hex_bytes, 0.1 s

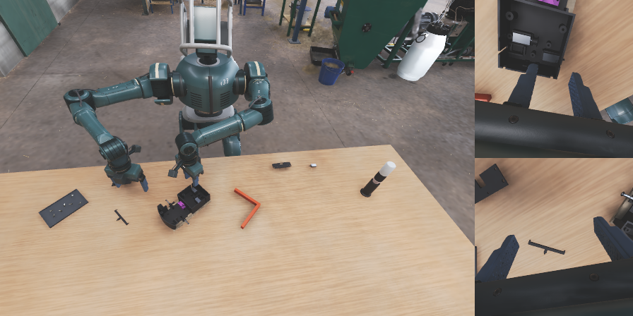R -361 755 489, 0 100 1, 99 0 -14, 99. L -139 763 535, 0 100 -1, -72 0 69, 42. Base. Camera 863, 5 75 65, 100 -6 0

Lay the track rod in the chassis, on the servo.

7747D58288047F68E31168008008008008008009E5800800800
